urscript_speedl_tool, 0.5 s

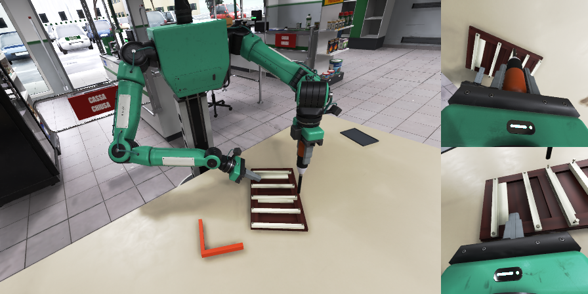R 90 621 682, 84 53 -10, -11 0 -99, 0. L 224 437 566, -1 100 -1, 10 -1 -99, 36. Base. Camera 643, -6 55 83, 99 11 0

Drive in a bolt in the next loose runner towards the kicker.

speedl(in_tool([0.000, 0.000, 0.000, 0.00, 0.00, 0.00]), a=5) # right
rq_move(255) # right
speedl(in_tool([-0.018, -0.003, 0.012, 0.00, 0.00, 0.00]), a=5) # left
rq_move(195) # left
set_base([0.000, 0.000, 0.000])
